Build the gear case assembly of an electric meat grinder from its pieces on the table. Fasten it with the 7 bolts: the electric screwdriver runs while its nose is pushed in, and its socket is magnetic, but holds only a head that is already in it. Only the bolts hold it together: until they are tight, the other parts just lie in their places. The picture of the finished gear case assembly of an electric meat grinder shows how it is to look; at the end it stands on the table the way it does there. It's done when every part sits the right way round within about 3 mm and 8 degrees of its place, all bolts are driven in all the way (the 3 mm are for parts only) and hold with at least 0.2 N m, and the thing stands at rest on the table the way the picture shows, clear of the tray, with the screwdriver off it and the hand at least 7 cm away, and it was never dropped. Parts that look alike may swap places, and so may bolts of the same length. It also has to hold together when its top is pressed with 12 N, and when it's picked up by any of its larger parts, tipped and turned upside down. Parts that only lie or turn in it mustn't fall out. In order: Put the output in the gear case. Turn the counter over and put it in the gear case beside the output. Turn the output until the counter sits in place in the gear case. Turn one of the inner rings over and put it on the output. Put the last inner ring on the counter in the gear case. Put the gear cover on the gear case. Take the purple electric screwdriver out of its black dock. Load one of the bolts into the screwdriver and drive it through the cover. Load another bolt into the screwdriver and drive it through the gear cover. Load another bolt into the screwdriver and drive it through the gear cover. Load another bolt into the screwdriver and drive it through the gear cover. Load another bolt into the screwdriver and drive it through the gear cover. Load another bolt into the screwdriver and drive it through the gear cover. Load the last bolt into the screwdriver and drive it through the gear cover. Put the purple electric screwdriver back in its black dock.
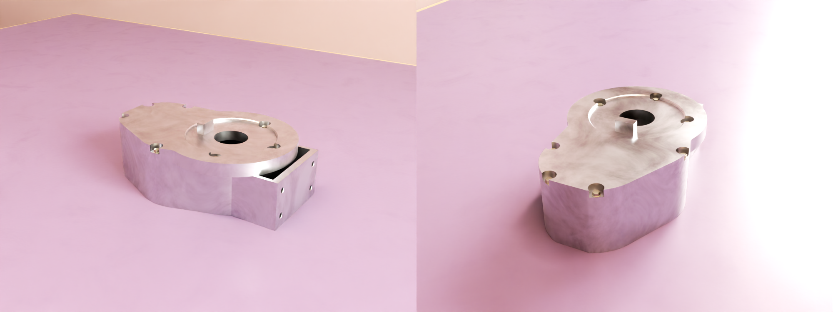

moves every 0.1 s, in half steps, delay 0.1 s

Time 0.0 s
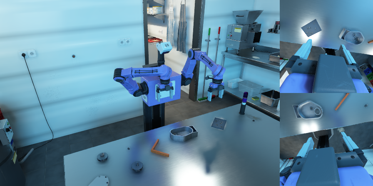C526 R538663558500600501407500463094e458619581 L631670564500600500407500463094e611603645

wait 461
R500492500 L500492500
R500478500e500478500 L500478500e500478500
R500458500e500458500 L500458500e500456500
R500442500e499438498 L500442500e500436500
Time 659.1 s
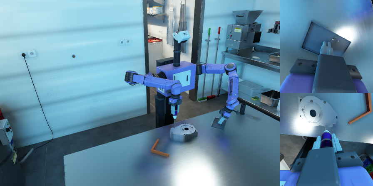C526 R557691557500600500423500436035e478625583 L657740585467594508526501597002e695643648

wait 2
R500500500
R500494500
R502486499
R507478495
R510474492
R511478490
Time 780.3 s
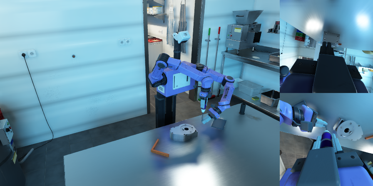C526 R613686565500600500435501424035e538598585 L614723566422559482522500402005e693673650

L503500501
L508500504
L517500506500500500540
L535498513501504497540
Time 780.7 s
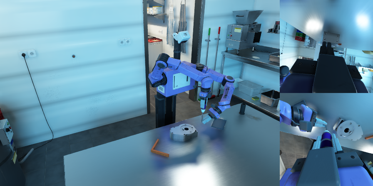C526 R613686565500600500435501424035e538598585 L615724566422559482522500402020e694673650

L551496522502510493540e514490520
R496494499 L571494536501522485500
R489492500 L585492548502532476500
R473490497 L598490560502542470500e519462518
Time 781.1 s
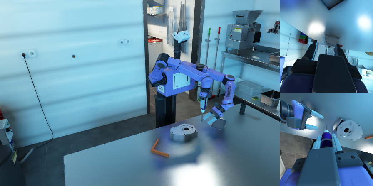C526 R612685565500600500435501424035e538597585 L626723571425565490512499401060e697670654

R453488494 L604488571500550466500
R428488490 L610486573499554462500
R409492489e416496503 L610486573496556461500e519456523
R400498488 L613484570494556460500
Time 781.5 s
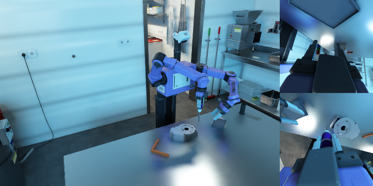C526 R602684564501600500435501424035e528596586 L644721583440580509482498402060e700662658

R398504488 L615484569490556461500e521468539
R411510490e423504505 L616484568486556462500
R428512494 L614486567484554463500e521478558
R452510496e463498498 L613484565483554466500
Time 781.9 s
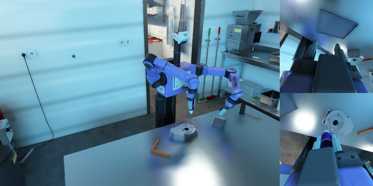C526 R586685562501600500435501424035e513597587 L663718595464592518452498412060e704656666

R470510500 L613490565479554467500e518492579
R487502498 L612486563476556468500
L609486565475554471500
L600484559476552475500
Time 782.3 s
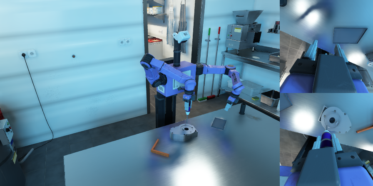C526 R582687562500600500435501424035e510597587 L683716606486598512426498432060e707655681

L589484551477546478500
L567486537481536483500
R500498500 L546490526487524488500
L524494515
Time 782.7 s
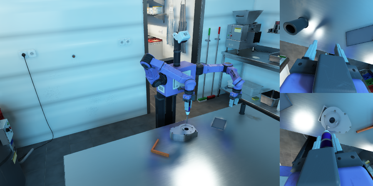C526 R582687562500600500435501424035e510597587 L695714613498600501413499451060e707654695

L511496507497506497500
hold
hold
hold
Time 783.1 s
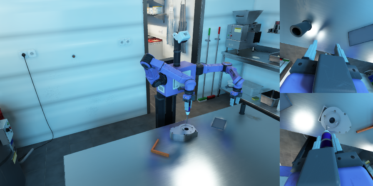C526 R582687562500600500435501424035e510597587 L697713614500600500411500453060e707654697

hold
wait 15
R497500503
R492504507
R488510509
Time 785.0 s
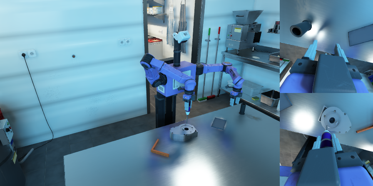C526 R582687562500600500435501424035e510597587 L697713614500600500412500453060e707654697

R489514510
R492514507
R495512504
R499510503
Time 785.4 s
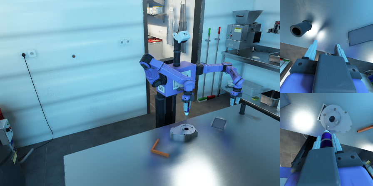C526 R581690563501600500435500424035e509597587 L697713614500600500412500453060e707654697

hold
R501502502
R501498504
R499498504
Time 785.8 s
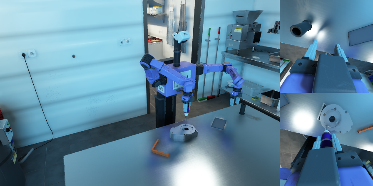C526 R581691563500600500435500424035e510597587 L697713614500600500412500453060e707654697

R498498505
R496498501
hold
R499500496
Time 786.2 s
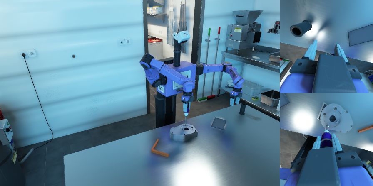C526 R580691564501600500435501424035e509597587 L697713614500600500412500453060e707654697

R502500495
R505500496
R504500501
R501498504
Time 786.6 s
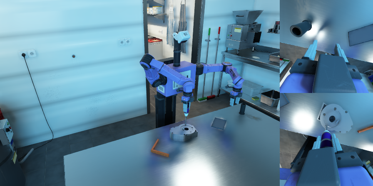C526 R581692563500600500435500424035e510597586 L697713614500600500412500453060e707654697

R498496507
R498498505
R498500501
R499502498
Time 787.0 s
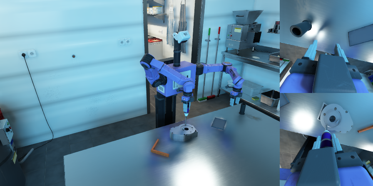C526 R580692564500600500435500424035e510597587 L697713614500600500412500453060e707654697

hold
hold
hold
hold
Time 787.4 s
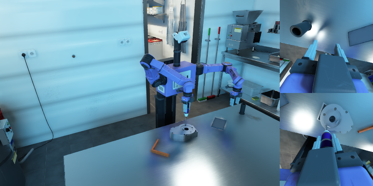C526 R580692563500600500435500424035e510597587 L697713614500600500412500453060e707654697

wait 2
R500502500
R500506500
R500510500
R501510502
R501508502
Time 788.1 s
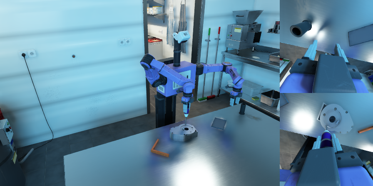C526 R580693563500600500435500424035e511598586 L697713614500600500412500453060e707654697

R501510502
R500508500
R500506500
hold
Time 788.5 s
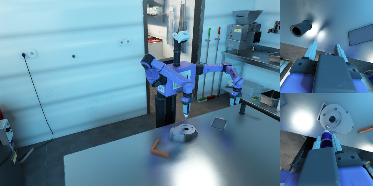C526 R580694564500600500435500424035e511598586 L697713614500600500412500453060e707654697

hold
hold
hold
hold
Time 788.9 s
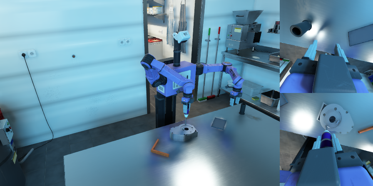C526 R580694564500600500435500424035e511598586 L697713614500600500412500453060e707654697

Re536468534
hold
R500506500
hold
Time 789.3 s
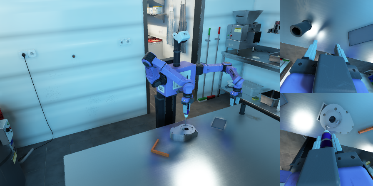C526 R580694563500600500435500424035e515593590 L697713614500600500412500453060e707654697

hold
L499500498
R500506500
R501508502
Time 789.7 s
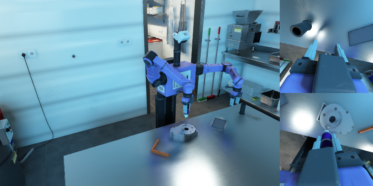C526 R580694563500600500435500424035e516593590 L697713614500600500412500453060e707654697

hold
R500506500
hold
R500506500
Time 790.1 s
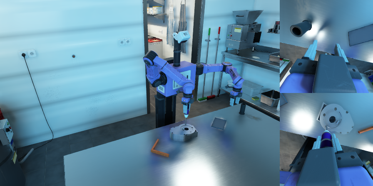C526 R581695564500600500435500424035e516593590 L697713614500600500412500453060e707654697

R500508500
hold
hold
hold
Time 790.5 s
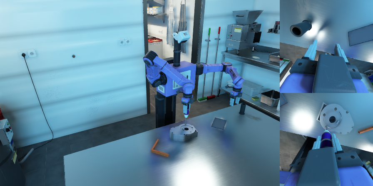C526 R581695564500600500435500424035e516593590 L697713614500600500412500453060e707654697

hold
hold
R500508500
hold
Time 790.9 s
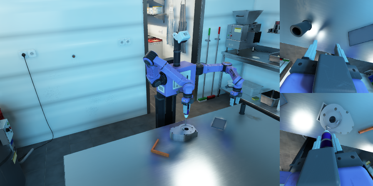C526 R580695564500600500435500424035e516593590 L697713614500600500412500453060e707654697

hold
hold
hold
hold
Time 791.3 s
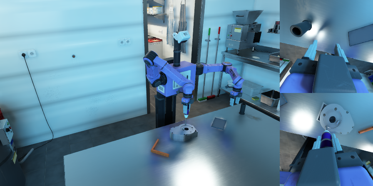C526 R581695564500600500435500424035e516593590 L697713614500600500412500453060e707654697

hold
R500506500
R500508500
hold
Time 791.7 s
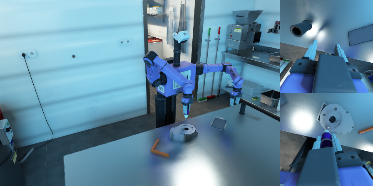C526 R581695564500600500435500424035e516593590 L697713614500600500412500453060e707654697

hold
hold
hold
hold
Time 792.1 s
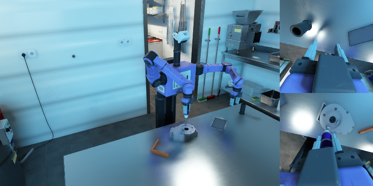C526 R581695564500600500435500424035e516593590 L697713614500600500412500453060e707654697

hold
R500508500
hold
hold
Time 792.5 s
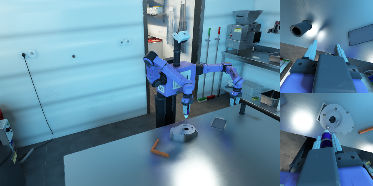C526 R580696564500600500435500424035e516593590 L697713614500600500412500453060e707654697

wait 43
R500504500
R500500500
R500494500
R501486502
R502476499
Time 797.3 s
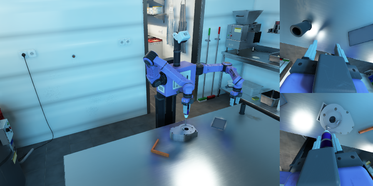C526 R580695563500600500435500424035e516593590 L697713614500600500412500453060e707654697

R503462497
R506452487500502500500
R513452472500506500500
R523454447500510500500
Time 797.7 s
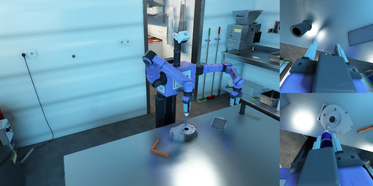C526 R581689562500600500435500424035e515592592 L697713614500600500412500453060e707654697

R534460424500516500500e532510478
R541464408500518500500
R545466401500520500500
R548466397500520500500
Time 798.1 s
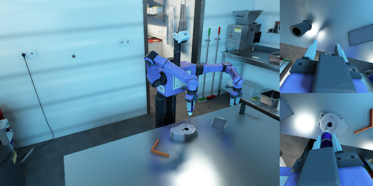C526 R587682549500600501428501430035e522595588 L697713614500600500412500453060e707654697

R547464396497522499500
R549464395497522499500
R548466393497522499500e571546461
R548468397497520499500
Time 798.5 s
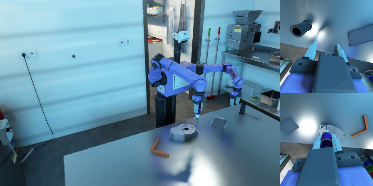C526 R595676531500600501420501440035e534600581 L697713614500600500412500453060e707654697

R544472403498518501500
R537476421498516501500
R527482441497512499500
R517486464497508499500
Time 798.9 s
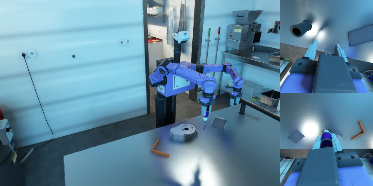C526 R602672515500600501414501449035e546610576 L697713614500600500412500453060e707654697

hold
hold
hold
hold
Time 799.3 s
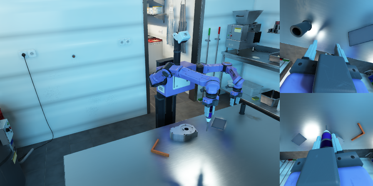C526 R604671512501600500413501451035e548612575 L697713614500600500412500453060e707654697

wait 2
R503498501 L501500504 B500500504
R512498504500498500500 L503500509500498500500 B500500511
R528498507500494500500 L510500522500494500500 B500500521
R543496514500492500500 L515500535500492500500 B500500531
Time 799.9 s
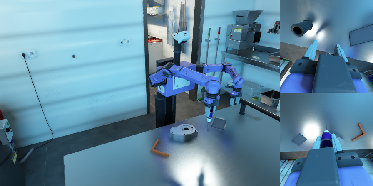C526 R608671513501600500414501449035e552613574 L698713617500600500413500451060e706654702

R556496518500490500500 L518500544500490500500 B500500540
R557496522498490501500 L518500549500490500500 B500500548
R554496521498490501500 L515500548500490500500 B500500555
R549498523500492500500 L510500545500490500500 B500500562
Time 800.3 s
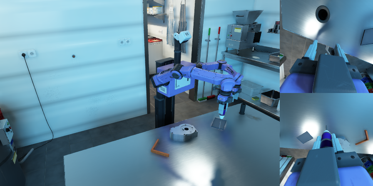C526 R637671522500600500425500434035e574617574 L707713641500600500423500436060e698654728

R545498524500492500500 L507500542500492500500 B500500568
R539498524500492500500 L504500541500492500500 B500500573
R532496524499492498500 L500500536500494500500 B500500577
R525496521499494498500 L498498530500494500500 B500500579
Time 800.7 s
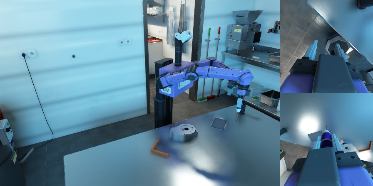C526 R674671544500600501445501417035e601623580 L711714677500600500442500418060e679654759

R517496517 L497498522 B500500581
R511498513500496500500 L495498517 B500500582
R506498511 L497500510500498500500 B500500581
R502496506 B500500579
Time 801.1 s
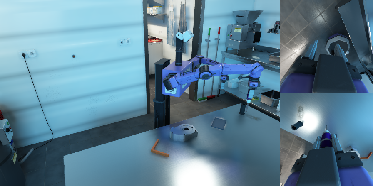C526 R706671576500600501469501405035e626626593 L705713714500600500466500406060e653654785

R497496497 L499500498 B500500576
R492496490500502500500 L501498491500502500500 B500500573
R489496483499504498500 L505498485 B500500567
R487498475500506500500 L510498479500504500500 B500500561
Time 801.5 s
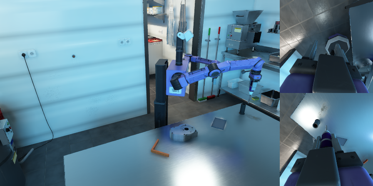C526 R724671609500600500492500400035e642625606 L693714743500600499488499401060e628654799

R486496469500506500500 L513498476500506500500 B500500554
R484498461502506499500 L515498471502508499500 B500500547
R484496457500508500500 L520500467502508499500 B500500538
R484496450500510500500 L523500464500508500500 B500500529
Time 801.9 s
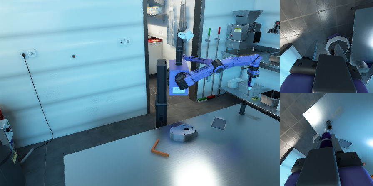C526 R731671628500600501504500400035e649620611 L684714757500600500500500400060e614654805

R483496447500510500500 L526498461500510500500 B500500520
R481498443500510500500 L528498460500510500500 B500500511
R481498441500510500500e480472452 L528498460500510500500e546508485
R483498447500510500500 L526498461500510500500
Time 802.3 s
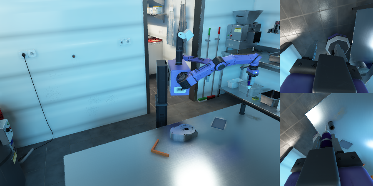C526 R731671627500600500503500400035e648614608 L684714757499600500500500400060e617654804

R485496459 L519500470
R491496476500504500500 L512500481
R493496488 L505500492499502498500
hold
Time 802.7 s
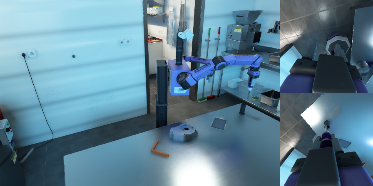C526 R729671620500600500499500400035e646612603 L688713752499600500496500400060e621655802

hold
L500498500500500500500
hold
hold
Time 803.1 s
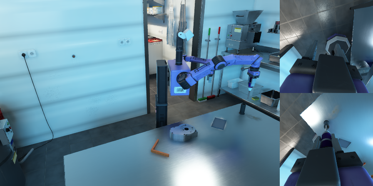C526 R729671620500600500499500400035e646612603 L688713751500600500496500400060e622655802

hold
L498500501
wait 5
L500498500
hold
hold
hold
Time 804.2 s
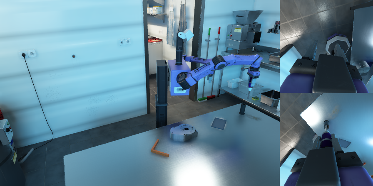C526 R729671620500600500499500400035e646612603 L688713751500600500496500400060e622655802

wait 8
R494506500
R490516502
R484530502
R477540502
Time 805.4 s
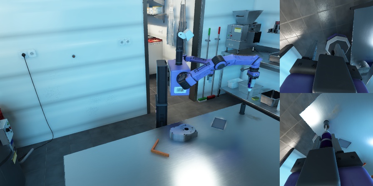C526 R728674620500600500499500400035e645611602 L688713752500600500496500400060e622655802

R475548503
R475554503
R479560501
R487564500
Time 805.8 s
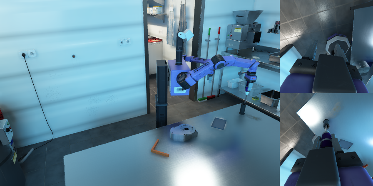C526 R724683620500600500498500400035e644610600 L688713752500600500496500400060e622655802

R494568500
R497572499
R497574499
R500570500
